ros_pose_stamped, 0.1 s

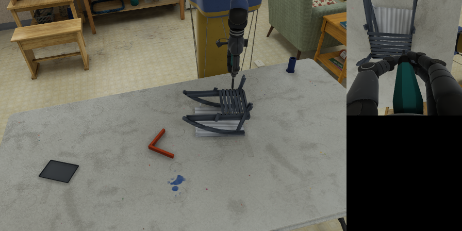R 770 -231 263, -2 0 -100, -97 24 2, 17, tips 0 -23 176, 15 15 177, -15 19 177. Base. Camera 1865 -687 1038, -74 11 -66, 20 98 -7
pose: {position: {x: 0.7696, y: -0.2307, z: 0.2634}, orientation: {x: 0.618, y: -0.786, z: -0.006, w: 0.008}}
gripper: {position: 0.0174}
thumb: {thumb_x: 0.0000, thumb_y: -0.0230, thumb_z: 0.1760}
index: {index_x: 0.0152, index_y: 0.0151, index_z: 0.1774}
middle: {middle_x: -0.0152, middle_y: 0.0186, middle_z: 0.1770}
base: {forward: 0.0000, left: 0.0000, turn_left: 0.000}

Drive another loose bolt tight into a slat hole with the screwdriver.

pose: {position: {x: 0.7472, y: -0.2495, z: 0.2670}, orientation: {x: 0.618, y: -0.786, z: -0.007, w: 0.009}}
gripper: {position: 0.0026}
thumb: {thumb_x: 0.0000, thumb_y: -0.0022, thumb_z: 0.1674}
index: {index_x: 0.0152, index_y: -0.0007, index_z: 0.1705}
middle: {middle_x: -0.0152, middle_y: 0.0018, middle_z: 0.1708}
